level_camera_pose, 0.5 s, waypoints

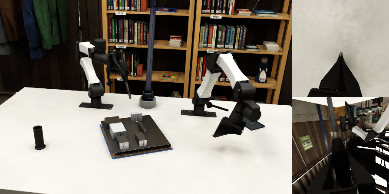R -95 511 1471, 79 3 -61, 60 10 79, 32. L 325 713 1229, -39 92 -11, 29 23 93, 1. Camera 791, 1 40 92, 100 -2 0
R476628618579503439560510579032 L581678557461592489529523593001

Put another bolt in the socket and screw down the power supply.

R472631619581495442557520579022 L533673562444582510556529578000
